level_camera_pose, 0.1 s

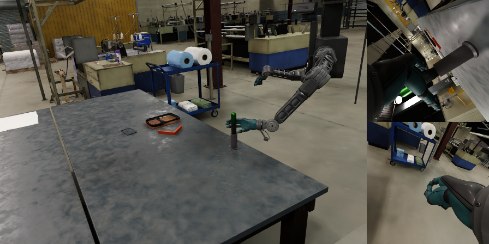R 656 690 2552, -18 98 9, 1 -9 100, 0, tips 33 78 95, 29 110 121, 5 40 64, -10 38 59. L 243 636 1482, -93 0 -36, 36 0 -93, 96, tips 15 12 123, 21 -101 126, 4 -106 125, -12 -107 122. Base. Camera 772, -3 36 93, 100 8 0
R664672888482598509501491600000t500500500i500500500m500500500r500500500 L561659620407500464536500407096t500500500i500500500m500500500r500500500 B500500500

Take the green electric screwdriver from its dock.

Rt500500501i499500500r500501501 L555659618407500463537500407096i500496498r500499500
